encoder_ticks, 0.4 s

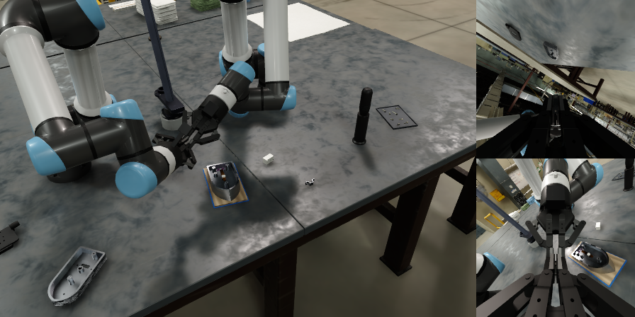R joints 0 23 89 49 51 -130, 468 -132 239, -69 62 -36, 71 50 -49, 2. L joints 30 23 126 214 56 16, 436 -107 217, 36 -86 -36, 71 50 -49, 8. Camera 1306 -400 865, -70 36 -62, 49 87 -5
2051,2306,3055,2606,2629,571,2,2388,2314,3486,4478,2681,2231,8

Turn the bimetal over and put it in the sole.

2050,2309,3053,2601,2628,569,17,2388,2315,3486,4478,2681,2231,0
